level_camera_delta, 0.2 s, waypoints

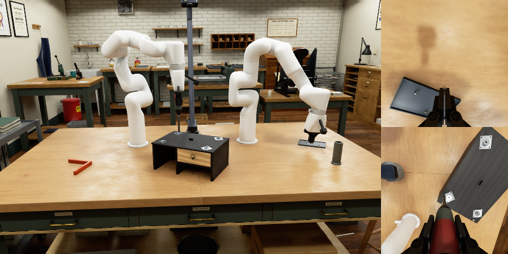R -64 275 1469, 2 100 0, 8 0 -100, 36. L 670 527 1581, -10 99 8, -99 -9 -11, 2. Camera 585, 0 27 96, 100 1 0

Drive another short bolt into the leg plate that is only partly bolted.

R499506500499500500464 L472494456502516512498
